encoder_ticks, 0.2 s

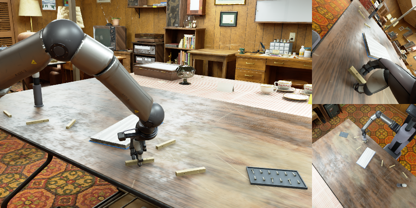R joints 149 53 -22 90 12 -47 -116, 413 -390 14, 1 0 -100, 54 84 1, 31, tips 12 17 104, 20 61 105, 5 61 105, -9 34 55. Torso joints 656. Base. Camera -221 -957 438, 76 59 -27, 62 -79 1
3745,2654,1798,3074,2189,1515,728,31,12,17,104,20,61,105,5,61,105,-9,34,55,656,0,0,2048

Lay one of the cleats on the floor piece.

3745,2656,1798,3078,2188,1517,725,15,14,28,102,19,56,104,5,55,104,-9,34,52,656,0,0,2048
